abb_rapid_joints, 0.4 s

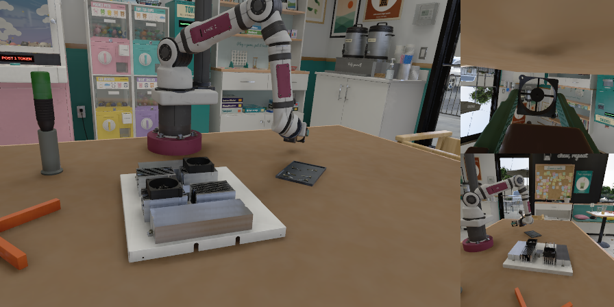R joints -33 62 108 51 89 -16, 140 367 64, -65 69 -30, -73 -69 -1, 52. Camera 949 -277 298, -85 43 -30, 43 90 5
MoveAbsJ [-33.4,61.5,107.9,50.8,89.2,-15.8], vmax, fine, tool0;
g_MoveTo 52.1;

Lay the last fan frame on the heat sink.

MoveAbsJ [-24.8,47.3,112.4,43.3,79.8,11.8], vmax, fine, tool0;
g_MoveTo 42.1;
